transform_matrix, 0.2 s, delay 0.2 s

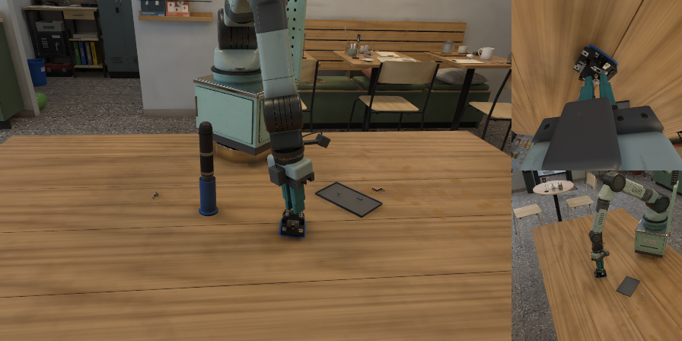R 251 368 61, -15 11 -98, -24 -97 -7, 14. Camera 868 742 508, -70 -55 -45, -63 77 3
matrix: 0.958 -0.245 -0.153 0.251 -0.229 -0.967 0.115 0.368 -0.176 -0.075 -0.982 0.061; gripper: 0.014

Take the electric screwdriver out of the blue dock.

matrix: 0.957 -0.245 -0.155 0.251 -0.229 -0.967 0.115 0.368 -0.178 -0.074 -0.981 0.066; gripper: 0.030
